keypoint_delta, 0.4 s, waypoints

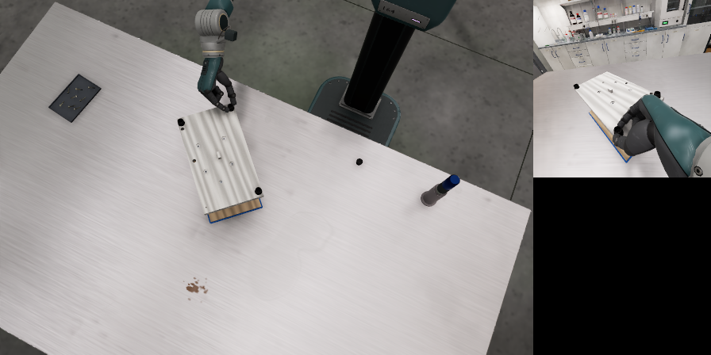R -100 1137 580, 51 72 -47, -66 -1 -75, 5, tips 15 32 124, 16 60 126, 7 45 63, -10 43 56, -22 42 51. Base. Camera 1310, 1 95 31, 100 -1 0

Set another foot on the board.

R500502502495500494502499501t501508498i502492497m500500500r500500500l500500500
